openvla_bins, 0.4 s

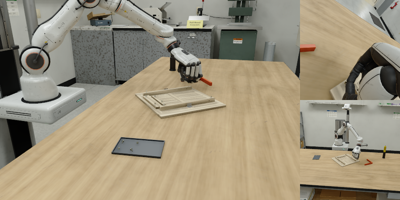R 209 -84 1310, 6 95 31, 80 14 -58, 0, tips 25 58 154, 27 73 156, 9 63 94, -14 59 83, -30 58 76. Base. Camera 1167, -1 -94 -34

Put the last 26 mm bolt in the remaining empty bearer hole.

122 122 117 129 119 137 1 128 128 128 128 128 128 128 128 128 128 128 128 128 128 128 128 128 128
